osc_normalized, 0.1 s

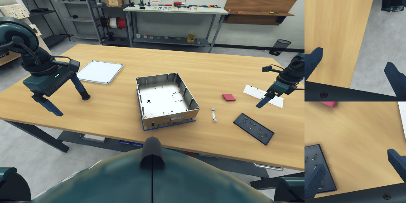R 489 -570 79, 0 0 -100, 62 -78 0, 110. L 379 299 198, 0 0 -100, -99 17 0, 110. Base. Head 0 48. Camera 108 1 490, 67 0 -74, 0 -100 0

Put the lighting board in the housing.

[0.000, 0.000, 0.000, 0.000, 0.000, 0.000, -0.99, 0.000, 0.000, 0.000, 0.000, 0.000, 0.000, -1.00, 0.005, -0.058, 0.013, 0.000, 0.000]
